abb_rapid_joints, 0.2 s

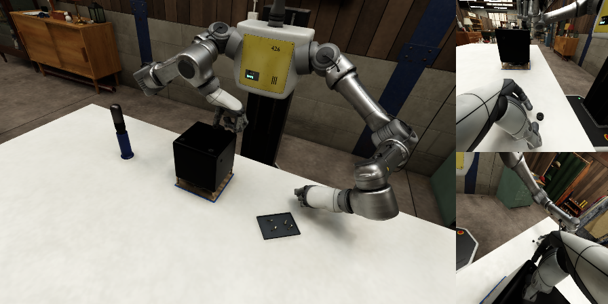R joints 66 31 -40 110 94 -86 -20, 539 36 194, 0 0 -100, -26 96 0, 15, tips 16 29 122, 18 73 124, 7 47 79, -11 43 70. L joints 34 58 -25 89 114 -96 -34, 517 340 22, -56 -14 -82, -26 97 1, 15, tips 16 -29 122, 18 -73 124, 7 -47 80, -11 -43 71. Torso joints 615. Base. Camera 1117 276 599, -73 -30 -62, -43 90 7
T_ROB_R: MoveAbsJ [65.9,31.1,-39.7,110.2,94.0,-85.9,-20.0], vmax, fine, tool0;
T_ROB_R: g_MoveTo 15.3;
T_ROB_R: Set_thumb [16.1,28.7,122.5];
T_ROB_R: Set_index [17.6,73.0,123.6];
T_ROB_R: Set_middle [7.1,47.4,79.4];
T_ROB_R: Set_ring [-10.6,43.4,70.4];
T_ROB_L: MoveAbsJ [34.0,57.7,-25.3,88.7,113.8,-96.3,-33.8], vmax, fine, tool0;
T_ROB_L: g_MoveTo 14.7;
T_ROB_L: Set_thumb [16.1,-29.0,122.4];
T_ROB_L: Set_index [17.8,-73.0,123.6];
T_ROB_L: Set_middle [7.0,-46.7,79.7];
T_ROB_L: Set_ring [-10.8,-43.3,71.1];
Set_torso [614.8];
Set_base [0.0,0.0,0.0];

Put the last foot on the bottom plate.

T_ROB_R: MoveAbsJ [66.1,31.1,-39.7,110.1,94.1,-85.9,-20.0], vmax, fine, tool0;
T_ROB_R: g_MoveTo 15.6;
T_ROB_R: Set_thumb [16.2,28.5,122.5];
T_ROB_R: Set_middle [7.1,47.5,79.7];
T_ROB_R: Set_ring [-10.6,43.3,70.9];
T_ROB_L: g_MoveTo 15.0;
T_ROB_L: Set_thumb [16.2,-28.9,122.4];
T_ROB_L: Set_middle [7.1,-46.8,79.8];
T_ROB_L: Set_ring [-10.8,-43.3,71.2];
